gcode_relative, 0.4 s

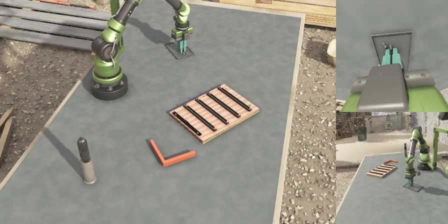R 236 376 16, -1 -1 -100, -68 -73 1, 8. Camera 716 -1380 1203, -23 71 -66, 96 29 -2

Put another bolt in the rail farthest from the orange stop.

G91 G1 X0.0 Y0.0 Z0.0 A0.0 B0.0 C0.0 S6.6
